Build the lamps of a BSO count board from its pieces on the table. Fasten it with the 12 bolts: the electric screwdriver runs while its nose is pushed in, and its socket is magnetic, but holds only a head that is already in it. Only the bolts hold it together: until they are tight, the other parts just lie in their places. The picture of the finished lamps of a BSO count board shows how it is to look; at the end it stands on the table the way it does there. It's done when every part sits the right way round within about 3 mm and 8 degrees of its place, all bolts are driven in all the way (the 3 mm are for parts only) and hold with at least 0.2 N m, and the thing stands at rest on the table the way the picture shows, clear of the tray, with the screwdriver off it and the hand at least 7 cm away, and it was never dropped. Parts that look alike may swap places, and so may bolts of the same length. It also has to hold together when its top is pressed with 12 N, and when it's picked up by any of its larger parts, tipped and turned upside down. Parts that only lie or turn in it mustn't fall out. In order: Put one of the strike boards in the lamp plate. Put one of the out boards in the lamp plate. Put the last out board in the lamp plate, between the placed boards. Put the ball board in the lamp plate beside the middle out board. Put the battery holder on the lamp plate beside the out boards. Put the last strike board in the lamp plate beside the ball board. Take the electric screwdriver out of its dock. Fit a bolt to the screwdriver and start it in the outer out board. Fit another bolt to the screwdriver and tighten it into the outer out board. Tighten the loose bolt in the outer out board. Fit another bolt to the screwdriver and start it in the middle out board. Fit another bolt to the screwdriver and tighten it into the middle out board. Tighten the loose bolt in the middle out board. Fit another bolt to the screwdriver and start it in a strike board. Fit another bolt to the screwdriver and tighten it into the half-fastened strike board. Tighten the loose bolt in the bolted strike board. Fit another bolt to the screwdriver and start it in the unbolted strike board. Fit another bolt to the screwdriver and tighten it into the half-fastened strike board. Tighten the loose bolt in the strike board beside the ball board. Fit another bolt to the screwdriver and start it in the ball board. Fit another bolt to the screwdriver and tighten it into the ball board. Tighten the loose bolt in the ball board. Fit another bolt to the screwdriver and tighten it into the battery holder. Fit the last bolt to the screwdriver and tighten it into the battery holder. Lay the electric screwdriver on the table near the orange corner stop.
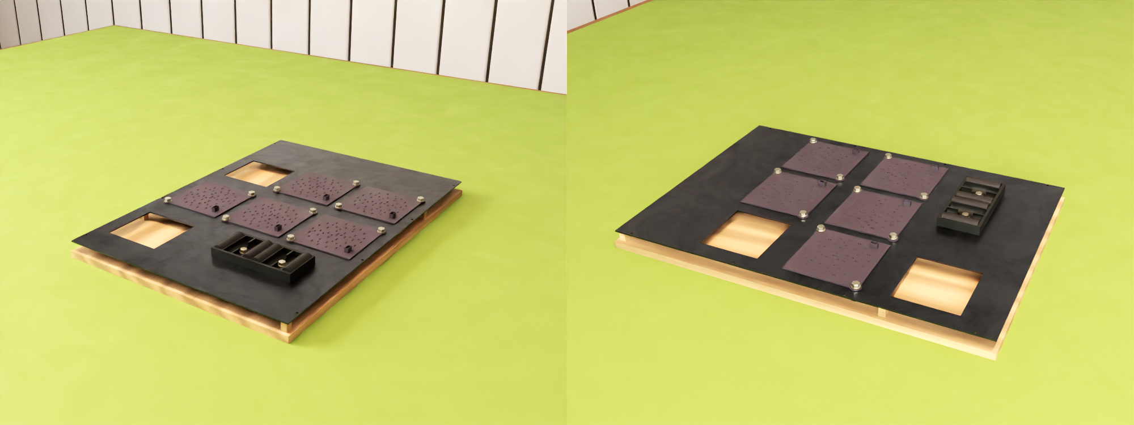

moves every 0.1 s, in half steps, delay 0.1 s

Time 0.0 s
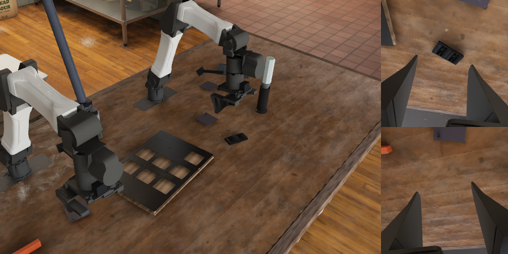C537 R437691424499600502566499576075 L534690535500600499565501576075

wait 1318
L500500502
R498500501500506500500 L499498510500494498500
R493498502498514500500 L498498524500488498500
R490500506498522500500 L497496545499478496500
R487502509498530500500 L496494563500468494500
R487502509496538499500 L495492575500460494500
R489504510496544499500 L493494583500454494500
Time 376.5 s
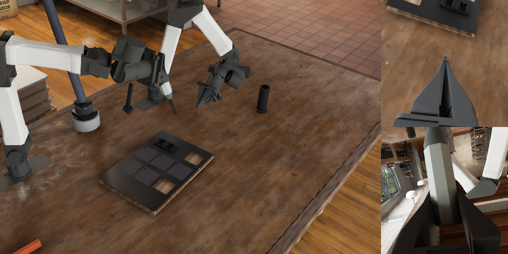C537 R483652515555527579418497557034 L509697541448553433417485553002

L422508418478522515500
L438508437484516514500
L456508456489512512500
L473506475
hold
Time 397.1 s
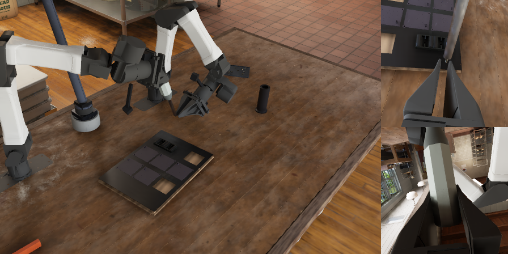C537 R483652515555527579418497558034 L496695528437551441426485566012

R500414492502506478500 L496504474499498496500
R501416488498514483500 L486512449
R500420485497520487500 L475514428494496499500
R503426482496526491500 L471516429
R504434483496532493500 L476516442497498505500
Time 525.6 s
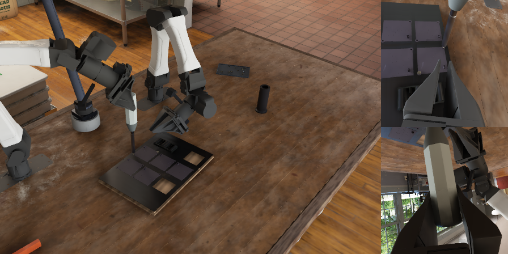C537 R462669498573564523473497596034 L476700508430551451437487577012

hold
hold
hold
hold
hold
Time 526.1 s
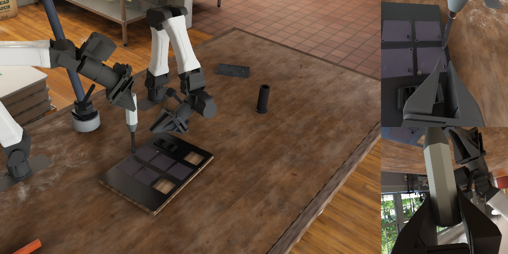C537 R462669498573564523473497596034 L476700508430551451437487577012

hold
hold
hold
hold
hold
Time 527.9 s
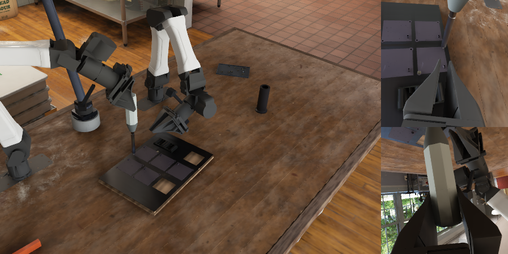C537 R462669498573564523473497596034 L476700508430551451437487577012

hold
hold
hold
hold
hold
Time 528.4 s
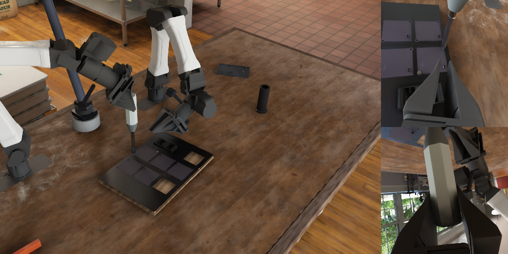C537 R462669498573564523473497596034 L476700508430551451437487577012

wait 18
R526450504
R526450504504500478500
R528454505
R528456503504502478500
R526460503
R525466500503502480500
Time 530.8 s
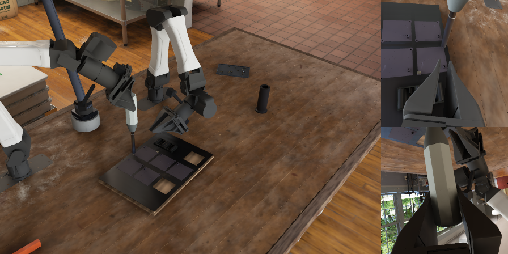C537 R462669498573564522473497596034 L476700508430551451437487577012

R524470502503502482500
R522468504
R522470502503502482500
hold
hold
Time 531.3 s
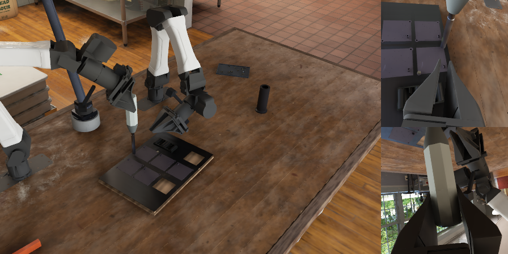C537 R462670498573564522473497596034 L476700508430551451437487577012

hold
hold
hold
hold
hold
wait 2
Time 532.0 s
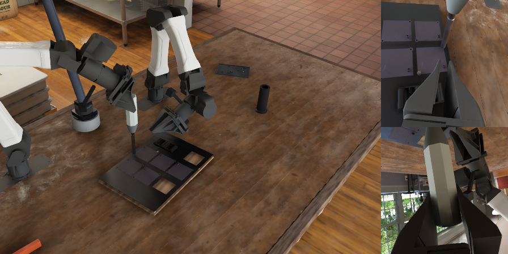C537 R462670498573564522473497596034 L476700508430551451437487577012

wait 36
R520472503502500484500
R514482502501500490500
R506496500501500496500
R495520497499502506500
R479546493496500517500
R462572488493502529500
R448596487492500539500
R436606484491502545500
R428612484490500549500
R426612483491502551500
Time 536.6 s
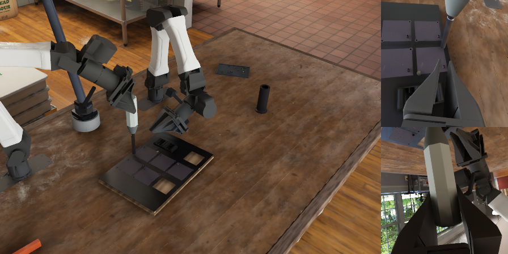C537 R462672497573565521474498596034 L475700508430551451437487577012

hold
R426612483
hold
hold
hold
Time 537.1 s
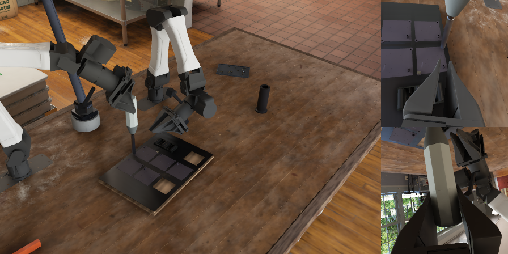C537 R462672497573565521474498596034 L475700508430551451437487577012

hold
hold
hold
hold
R426610483
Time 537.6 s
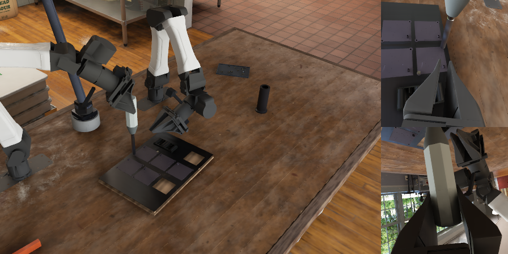C537 R462672497573565521474498596034 L475700508430551451437487577012

hold
R426610483
hold
R426610483
hold
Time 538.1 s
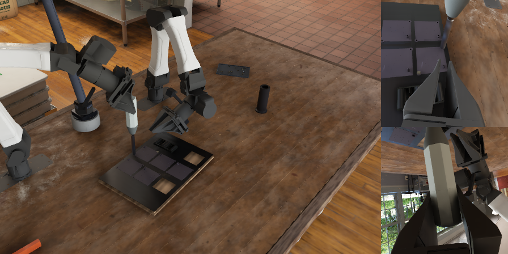C537 R462672497573565521474498596034 L475700508430551451437487577012

hold
hold
hold
hold
hold
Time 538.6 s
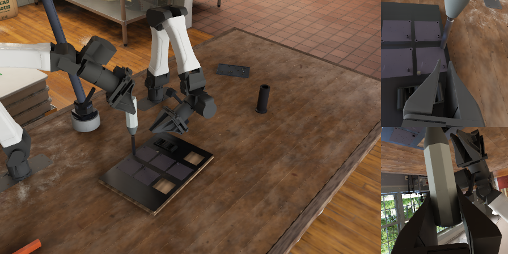C537 R462672497573565521474498596034 L475700508430551451437487577012

hold
hold
hold
hold
hold
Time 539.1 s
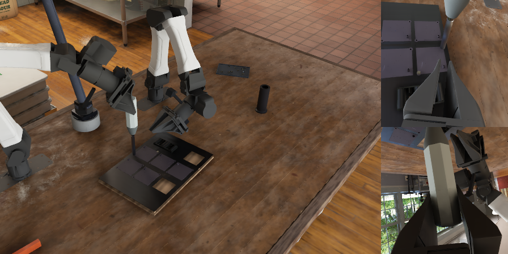C537 R462673497573565521474498596033 L475700508430551451437487577012

hold
R426608481491502551500
hold
hold
hold
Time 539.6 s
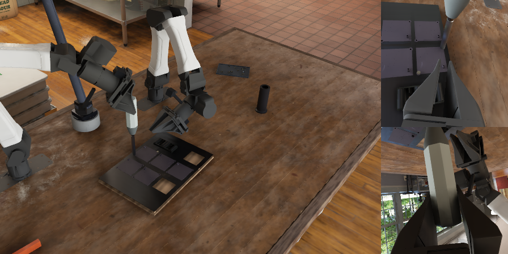C537 R462673497573565522473498596034 L475700508430551451437487577012

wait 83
R428604484490502549500
R434594483490502547500
R444580484492500541500
R458562487494500532500
R472544489496500524500
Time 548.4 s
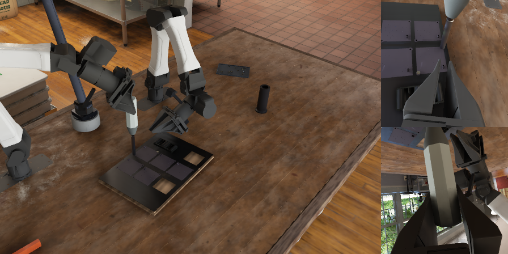C537 R462672497573565522473498596034 L475700508430551451437487577012

R485526486500500516500
R497512479505500512500
R504508468514500510500
R511506455520502509500
R515508442527502509500
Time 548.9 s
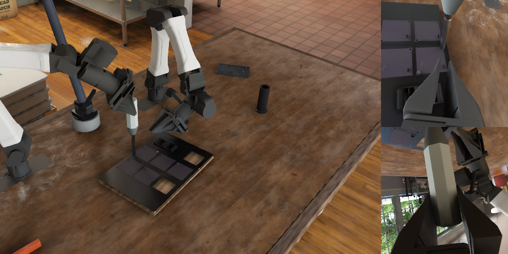C537 R463671494571564529472488595034 L475700508430551451437487577012

R519510433531502508500
R521514427533502506500
R523516425533504506500
R522514429530504504500
R522508438525502500500
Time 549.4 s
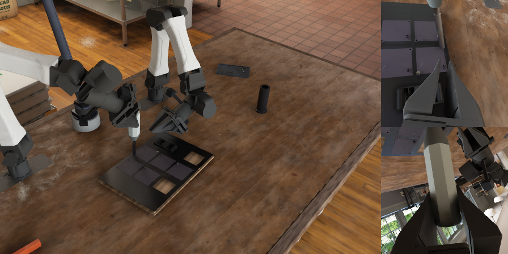C537 R466673482568556547474458587034 L475700508430551451437487577012

R520498454519502497500
R519486468512500493500
R515470481507500489500
R515454491503498488500
R515440498502496486500
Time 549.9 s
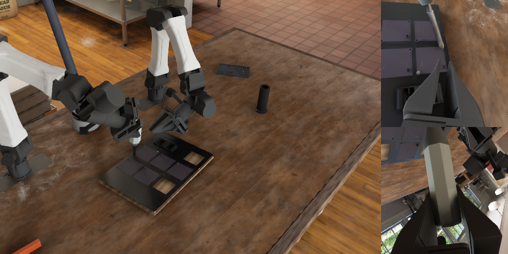C537 R467673477567554552477448583034 L475700508430551451437487577012

R516432500502496484500
R516434500
R514444502
R514452503
hold
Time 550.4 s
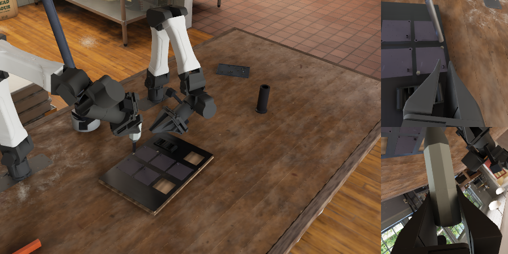C537 R467669477567553552477449583034 L475700508430551451437487577012

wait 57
L500500498
R514460512496494483500 L510498501500496500500
R515458520489492479500 L524496502498494500500
R519452532480492472500 L545496509499488498500
R525440548473492466500 L566498515500482498500
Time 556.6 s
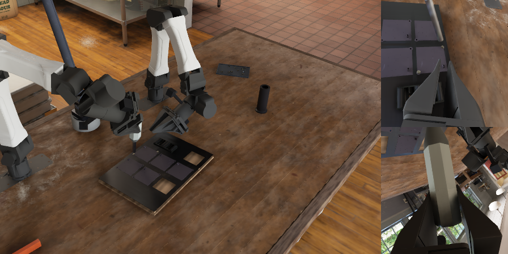C537 R467669478567555550475452584034 L477700509431551449435487575012

R528432561467490459500 L576498519500480498500
R528432567464490456500 L578500520500480498500
R530432570466492454500 L563502520500484500500
R532432568469494451500 L546502516500488500500
R533430564474496450500 L526502511
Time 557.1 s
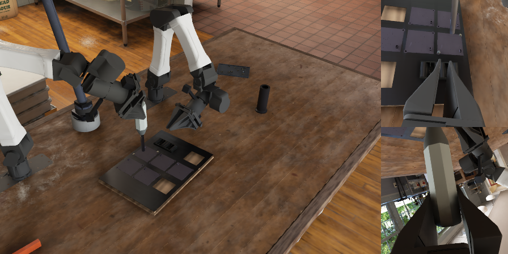C537 R470665490573555541465478591034 L491699512439551440425488565012

R533432558476496448500
R530436545481498452500
R528444530489498456500
R524446519494498459500
R522446510
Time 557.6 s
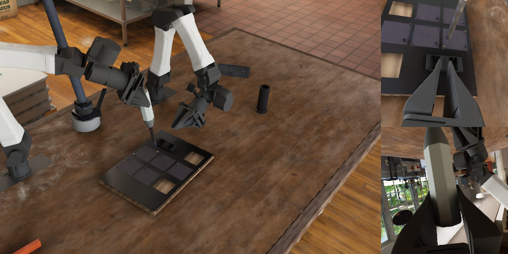C537 R473666499581548534461499592034 L493699513440551439424488564012

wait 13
R524430504
hold
hold
R522432504502500469500
hold
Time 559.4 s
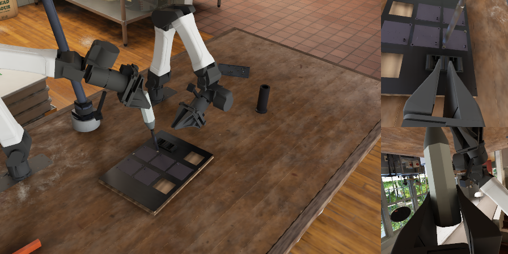C537 R473667499581548534461500592034 L493699513440551439424488564012

hold
R524430504
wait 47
R524430504
R523436506503498472500
R525440508505498472500
R524444510505496472500
R524448510
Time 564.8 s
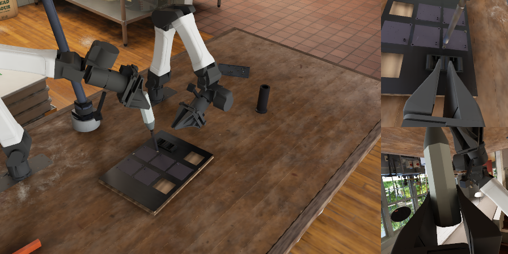C537 R472668500581548534461500592034 L493699513440551439424488564012

R524452510
R525454508504498474500
R523454508504496476500
R523456508504496478500
R525458508503498482500
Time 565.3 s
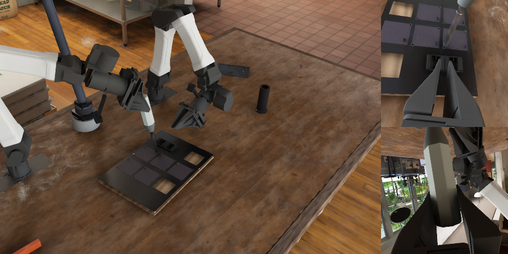C537 R472670500580548535460500592034 L493699513440551439424488564012

R529464507501498488500
R539468508497500497500
R547474508494500507500
R553478509493500513500
R549482510494500515500
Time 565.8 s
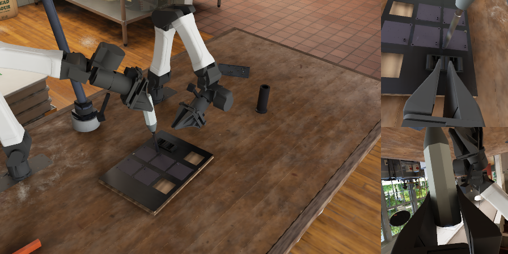C537 R476670501577554534460499592034 L493699513440551439424488564012

R543482509495500511500
R535484507496500507500
hold
R520484503
hold
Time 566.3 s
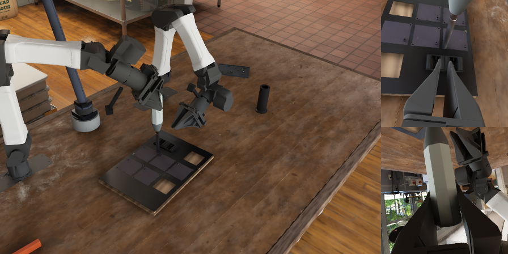C537 R481670502570564532461497592034 L493699513440551439424488564012

hold
hold
hold
hold
hold
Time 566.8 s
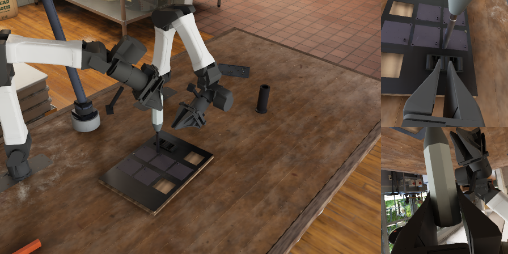C537 R481670502570564532461497592034 L493699513440551439424488564012

hold
hold
hold
hold
hold
hold
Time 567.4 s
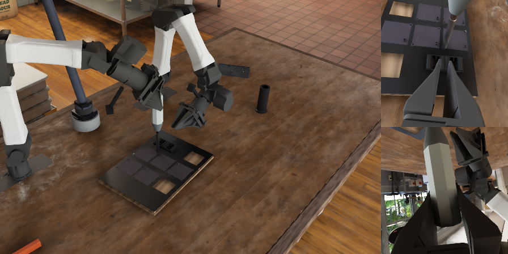C537 R481670502570564532461497592034 L493699513440551439424488564012

hold
hold
hold
hold
hold
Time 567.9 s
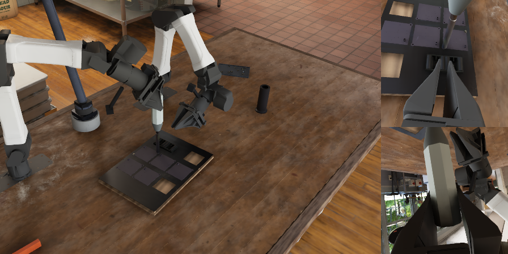C537 R481670502570564532461497592034 L493699513440551439424488564012

hold
hold
hold
hold
hold
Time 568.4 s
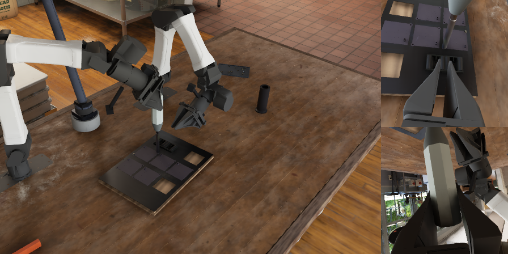C537 R481670502570564532461497592034 L493699513440551439424488564012

hold
hold
hold
hold
hold
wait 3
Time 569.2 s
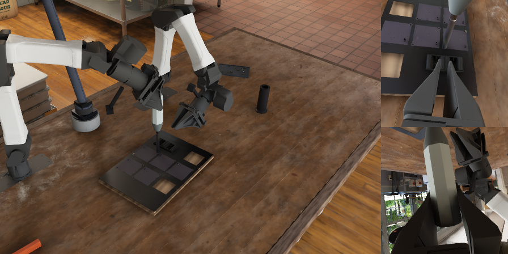C537 R481670502570564532461497592034 L493699513440551439424488564012

hold
hold
hold
hold
hold
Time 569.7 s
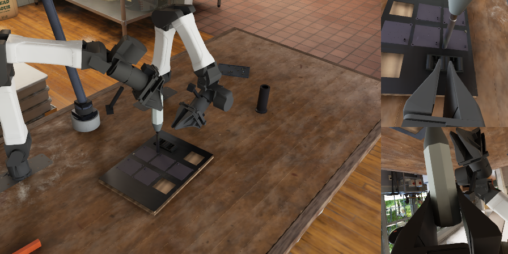C537 R481670502570564532461497592034 L493699513440551439424488564012

hold
hold
hold
hold
hold
hold
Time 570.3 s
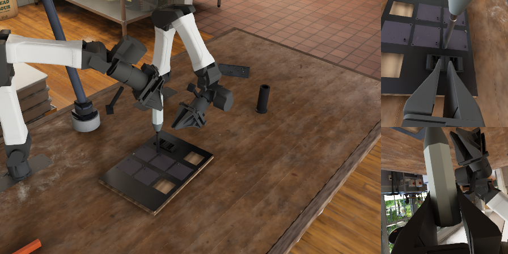C537 R481670502570564532461497592034 L493699513440551439424488564012

hold
hold
hold
hold
hold
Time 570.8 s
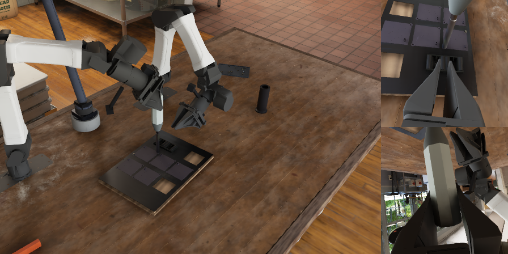C537 R481670502570564532461497592034 L493699513440551439424488564012

hold
hold
R512488501500500494500
R507500498498500500500
R497518495497500505500
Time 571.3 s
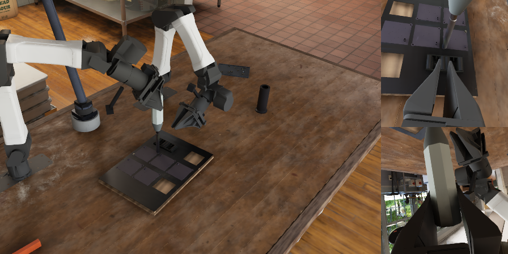C537 R481670502570564532461497592034 L493699513440551439424488564012

R485546492496502517500
R472576489493502529500
R454600484490502539500
R439616478488502547500
R432622476489502551500
